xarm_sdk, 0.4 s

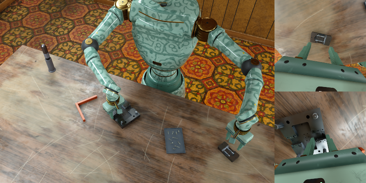R 577 -79 30, 0 0 -100, 90 -45 0, 38. L 542 544 110, 0 0 -100, -49 -87 0, 60. Base. Camera 1304 407 1279, -57 -27 -77, -41 91 -2
right.set_servo_cartesian([577.1, -79.2, 30.0, -180.0, -0.2, 63.5])
right.set_gripper_position(291)
left.set_servo_cartesian([542.1, 543.6, 110.2, -180.0, -0.1, -29.4])
left.set_gripper_position(462)
base.move(0.0, 0.0, 0.0)

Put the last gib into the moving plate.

right.set_servo_cartesian([577.5, -79.1, 28.5, -180.0, -0.2, 63.5])
right.set_gripper_position(214)
left.set_servo_cartesian([542.2, 543.5, 110.3, -180.0, -0.1, -29.4])
base.move(-0.1, -0.2, 0.0)
